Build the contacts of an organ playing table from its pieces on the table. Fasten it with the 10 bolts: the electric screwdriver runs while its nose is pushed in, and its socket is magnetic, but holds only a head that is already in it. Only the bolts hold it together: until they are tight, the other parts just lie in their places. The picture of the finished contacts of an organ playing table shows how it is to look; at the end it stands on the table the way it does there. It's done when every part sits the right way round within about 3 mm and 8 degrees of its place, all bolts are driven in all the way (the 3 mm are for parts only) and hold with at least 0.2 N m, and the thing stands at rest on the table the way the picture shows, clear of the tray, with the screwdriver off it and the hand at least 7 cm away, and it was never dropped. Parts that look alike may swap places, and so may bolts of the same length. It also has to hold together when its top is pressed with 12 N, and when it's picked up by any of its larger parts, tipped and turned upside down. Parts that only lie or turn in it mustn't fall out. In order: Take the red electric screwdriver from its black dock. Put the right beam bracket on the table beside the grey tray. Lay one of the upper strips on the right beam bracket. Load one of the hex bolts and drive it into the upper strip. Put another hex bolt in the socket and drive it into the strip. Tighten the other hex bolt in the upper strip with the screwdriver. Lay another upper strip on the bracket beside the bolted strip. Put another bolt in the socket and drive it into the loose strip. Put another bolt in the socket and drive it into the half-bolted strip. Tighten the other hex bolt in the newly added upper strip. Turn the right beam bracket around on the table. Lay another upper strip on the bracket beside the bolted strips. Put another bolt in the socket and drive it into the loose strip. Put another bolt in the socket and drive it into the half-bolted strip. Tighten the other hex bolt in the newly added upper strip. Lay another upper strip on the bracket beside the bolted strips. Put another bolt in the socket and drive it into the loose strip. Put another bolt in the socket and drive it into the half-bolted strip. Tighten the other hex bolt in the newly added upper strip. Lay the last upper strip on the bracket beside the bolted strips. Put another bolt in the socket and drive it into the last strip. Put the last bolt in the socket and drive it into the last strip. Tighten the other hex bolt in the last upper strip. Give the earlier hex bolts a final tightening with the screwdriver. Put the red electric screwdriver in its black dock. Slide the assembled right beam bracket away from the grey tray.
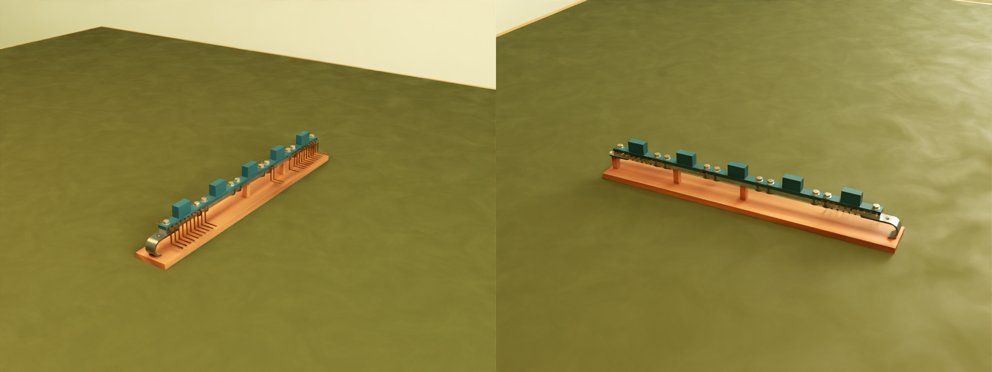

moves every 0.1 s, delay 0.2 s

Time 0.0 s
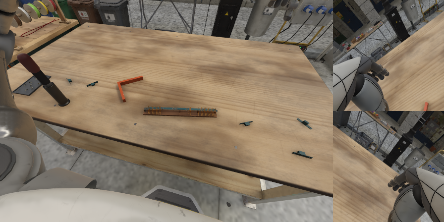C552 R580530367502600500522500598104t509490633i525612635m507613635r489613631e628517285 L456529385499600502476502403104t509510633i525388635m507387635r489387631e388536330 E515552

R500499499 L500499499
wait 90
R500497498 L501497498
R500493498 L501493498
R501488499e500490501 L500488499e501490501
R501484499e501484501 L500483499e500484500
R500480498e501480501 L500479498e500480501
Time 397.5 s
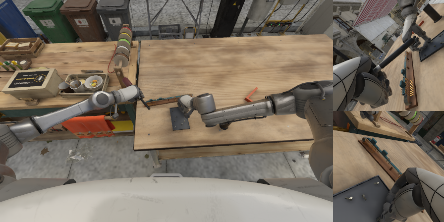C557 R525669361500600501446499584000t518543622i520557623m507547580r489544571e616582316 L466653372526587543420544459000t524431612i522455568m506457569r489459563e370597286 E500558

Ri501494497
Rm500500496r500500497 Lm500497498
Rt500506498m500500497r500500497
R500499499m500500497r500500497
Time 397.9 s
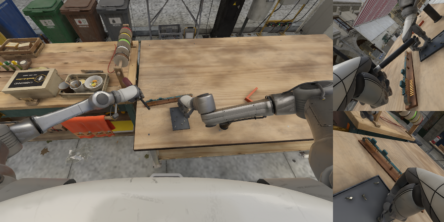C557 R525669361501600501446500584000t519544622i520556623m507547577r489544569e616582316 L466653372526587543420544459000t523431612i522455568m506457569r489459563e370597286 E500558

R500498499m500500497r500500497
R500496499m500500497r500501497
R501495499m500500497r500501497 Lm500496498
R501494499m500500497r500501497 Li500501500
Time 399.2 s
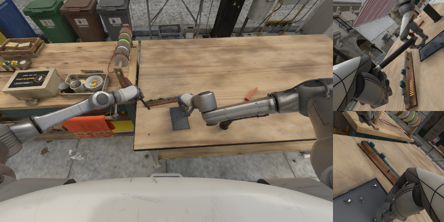C557 R525665361501600501446500584000t519544622i520556623m507549567r489547560e617579317 L466653372526587543420544459000t523432612i522455569m506457569r489459563e370597286 E500558

Lm499497498
hold
hold
Rt501506497
Rt501506497
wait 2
Li501500500m500496498
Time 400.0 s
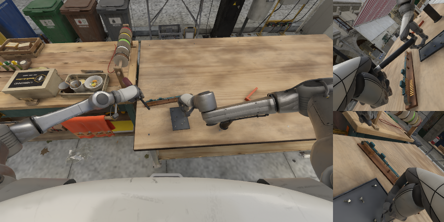C557 R525665361501600501446500584000t519544622i520556623m507549567r489547560e617579317 L466653372526587543420544459000t523432612i522455569m505457569r489459563e370597286 E500558

R501497499500498500500 L503499500
R501493497500494500500 L508500501501500501500m501496498
R500490494500487500500e503481506 L516502502e508496517
R499487491500478500500 L525503503501500502500i499501500e514500522
R499486489500471500500 L533505504
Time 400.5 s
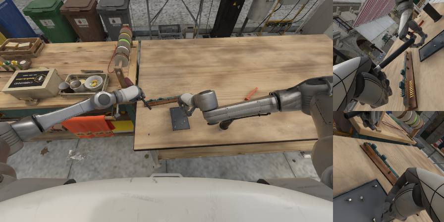C557 R525664360501600501441500581000t519544622i520556623m507549567r489547560e618578317 L469653372525586543420544459000t523431612i523455568m506456569r489459563e371597288 E500558

R499488487500467500500i501495498 L535506506501499502500m500497498
R498490485499465500500 L536506504501499502500
R497491485499465500500 L535506502501499502500e536536498
R497492486499466501500 L534506499501499502500e537536494
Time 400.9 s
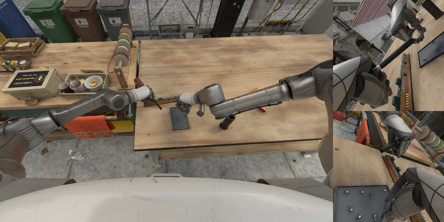C557 R524659355501600502412500548000t519544622i520556623m507549567r489547560e619564321 L482657375524586545420543459000t523431612i522455568m506457569r489459563e380602294 E500558

R497493486499466500500 L530506495m499497498e536534489
R497494485499465500500 L524504492501500502500r499498499
R496494486499465499500 L515503491e520519490
R495494488499465499500e448472521 L508501493
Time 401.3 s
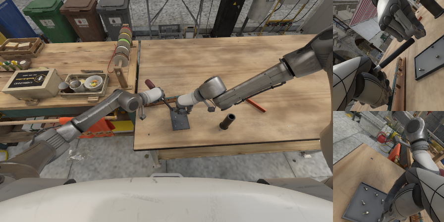C557 R522656349499600502400499498000t519544622i520556623m507549567r489547560e609546330 L496660374522587545419542459000t523431612i522455568m506457569r489459563e394618291 E500558

R494495490499466499500 L504499495e510510492
R493496492499470499500 L503499496
R492496496499477499500e465495510 Lr500499499
R493498499499485499500
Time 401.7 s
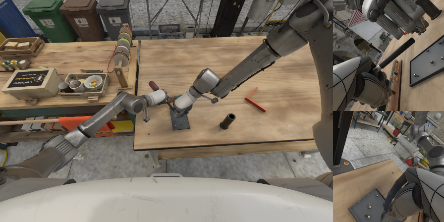C557 R520653344498600502414499449000t519544622i520556623m507549567r489547560e590533338 L500661372521587545419541459000t523432612i522455568m505457569r489459564e401624287 E500558

R494498500499493499500e489504503 Lr501499498
R497498500 Lm501497498
R499499500
R500499499500500500500
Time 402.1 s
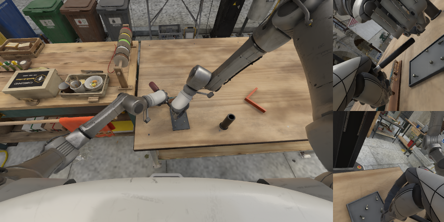C557 R517654344499600501425500434000t519544622i520556623m507549567r489547560e580533341 L500662372521586546419541459000t523432612i522455568m505457569r489459563e402625286 E500558

hold
hold
hold
Lm499497498
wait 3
Ri500496498 Li499500500r499498499
hold
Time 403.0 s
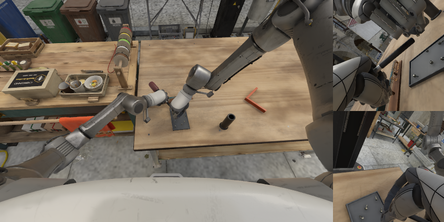C557 R517653344499600500425500434000t519544622i520556623m507549567r489547560e580533341 L500662372521586546419541459000t523432612i522455568m506457569r490459563e402625286 E500558

hold
hold
Lr500499498
Li500501500
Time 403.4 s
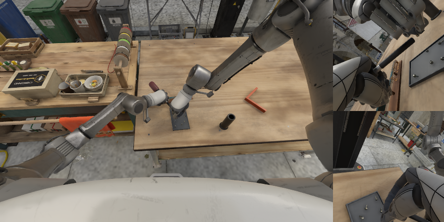C557 R517653344499600500425499434000t519544622i520556623m507549567r489547560e580533341 L500662372521586546419541459000t523431612i522455568m506457569r489459564e402625286 E500558

hold
hold
hold
Lm501497498
hold
Li501500500
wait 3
Lm499497498
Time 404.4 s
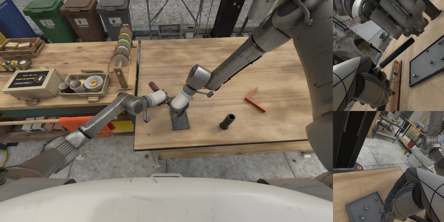C557 R517653344499600500425500434000t519544622i520556623m507549567r489547560e580533341 L500662372521586546419541459000t523431612i523455568m506457569r489459563e402625286 E500558

Li499501500
R500499500500503501500
R498499502500509503500e520513496
R497499503500513504500
R498499504498514503500
R498498503498511502500
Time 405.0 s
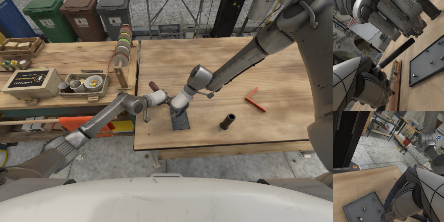C557 R517653345497600500419497441000t519544622i520556623m507549567r489547560e584534340 L500661372521586546419541459000t523432612i522455568m506457569r489459563e402625286 E500558

R497498501499505501500
hold
R498499501
hold
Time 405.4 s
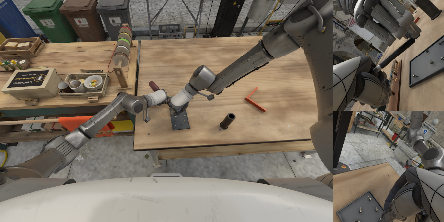C557 R515652346494600498413494452000t519544622i520556623m507549567r489547560e589537339 L500661372521586546419541459000t523432612i522455568m506457569r489459563e401625286 E500558

R499498500
R499498499
R499499499
R499499499 Lm501497498r501499499
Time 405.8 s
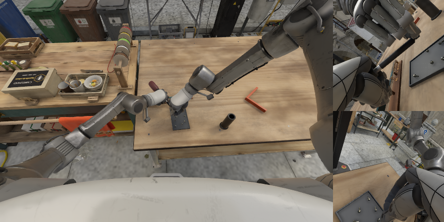C557 R515652346494600498413494451000t519544622i520556623m507549567r489547560e589537339 L500661372521587545419541459000t523432612i522455568m506457569r489459563e401624286 E500558

R499498499501499500500
R499498499502496500500
R499499499503491499500
R499499500504487499500
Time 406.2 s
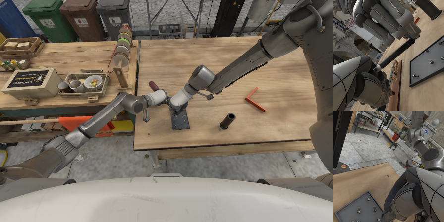C557 R514652346494600499413495450000t519544622i520556623m507549567r489547560e589537339 L500661372521587545419541459000t523432612i522455568m506457569r490459563e401624286 E500558

R499499500505486499500 Lr499499498
R500499501504487499500e490500503
R500498501502492499500 Lm499497498
R499498502
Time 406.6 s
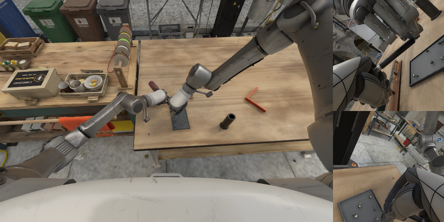C557 R515652346495600504424499435000t519544622i520556623m507549567r489547560e584535340 L500661372521587545419542459000t523432612i522455568m506457569r490460563e401624286 E500558

R498498502500501500500 Lr500498499
R497498503500503501500
R496498503
R497497503
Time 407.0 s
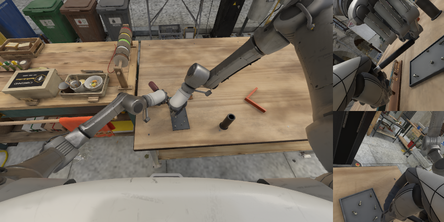C557 R514653347495600504426500433000t519544622i520556623m507549567r489547560e583536341 L500662372522587545419542459000t523432612i522455568m505457569r489459563e401624286 E500558

R497497503
R497497503
R497497503
Li501501501m501496498
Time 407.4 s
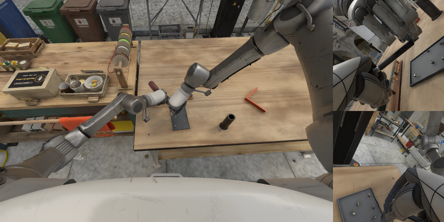C557 R514653348495600504425499434000t519544622i520556624m507549567r489547560e583536341 L500662372522587545419542459000t523432612i522455568m505457569r489459563e401624287 E500558

R498498503
R498498503
hold
R498498501
R500498499 Li499500500
R503499498
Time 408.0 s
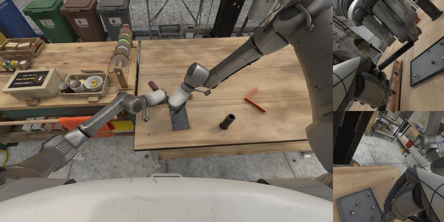C557 R513652348495600504425499434000t519544622i520556624m507549567r489547560e583536341 L500662372522587544419542459000t523432612i523455569m506457569r489459563e401624287 E500558

R504500496
R504500495 Lr500499499
R504500495
R505501494
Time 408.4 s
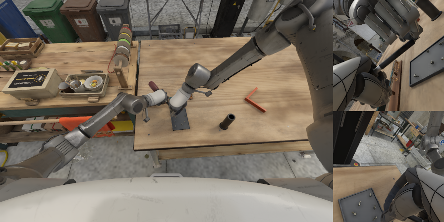C557 R515653347495600505425499434000t519544622i520556624m507549567r489547560e584536340 L500662372522587545419542459000t523431612i522455568m506456569r489459563e401624287 E500558

R505501494
R504499495 Lr500499498
R503495495t501504499i501496498m500500502r500499501
R501491496499500499500r500499502 Lm499497497
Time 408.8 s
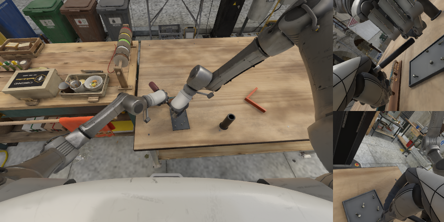C557 R516653345495600505425499434000t519545622i520556624m507549567r489547560e586536340 L500662372521586546419541459000t523431612i522455568m506456569r489459563e402625286 E500558

R499486497498500498500m500499503e496492500
R497484498497500497500r500499502e497493500
R497485498497500498500
R498488499498500498500i501495498m500500501
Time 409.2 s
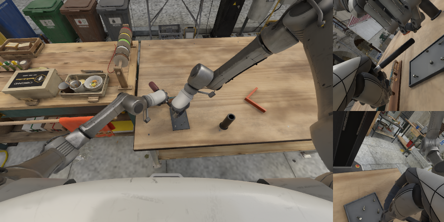C557 R517650344496600504425499434000t519545622i520556624m507548569r489546562e586533339 L500662372521586546419541459000t523432612i522455568m506457569r489459563e401625286 E500558

hold
hold
Rt500504498i500495497
Li499501500
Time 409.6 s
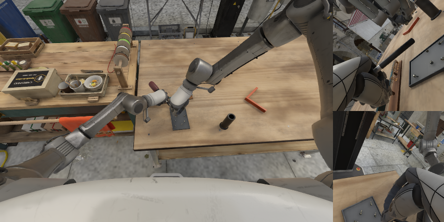C557 R516645343499600501425500434000t519545622i520556624m507548571r489545563e585530339 L500661372521586546419541459000t523431612i522455568m506457569r489459563e402625286 E500558

Lm500497498
hold
Rt500505499
Li500501500m501496498
